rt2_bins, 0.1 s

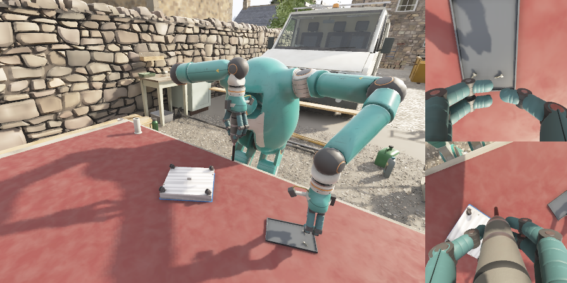R 406 102 996, 2 2 -100, 27 96 2, 24, tips 0 -21 145, 12 21 146, -12 20 146. L 479 437 800, -1 0 -100, -95 -30 1, 8, tips 0 13 129, 12 -12 130, -12 -12 130. Base. Camera 1048 486 1312, -72 -55 -43, -61 79 2

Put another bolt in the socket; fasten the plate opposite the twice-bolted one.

0 128 128 128 128 128 128 236 128 128 128 128 128 128 128 128 128 129 128 124 128 128 118 236 128 128 128 128 128 128 128 128 128 128 128 128
